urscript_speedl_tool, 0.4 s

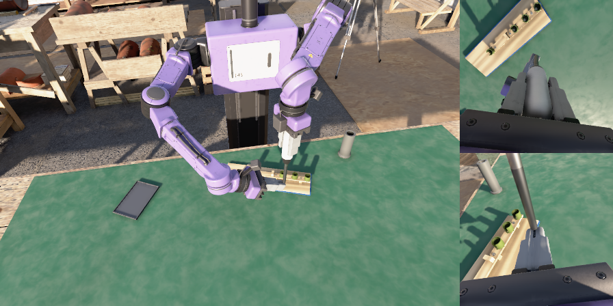R 114 696 578, 89 42 18, 20 0 -98, 2. L 127 532 580, -1 100 0, 46 1 -89, 32. Base. Camera 779, -5 68 73, 100 7 0

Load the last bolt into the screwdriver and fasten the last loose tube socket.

speedl(in_tool([-0.001, -0.001, 0.000, 0.00, -0.01, 0.00]), a=5) # right
rq_move(210) # right
speedl(in_tool([0.000, 0.000, -0.004, 0.00, 0.00, 0.00]), a=5) # left
rq_move(255) # left
set_base([0.000, 0.000, 0.000])
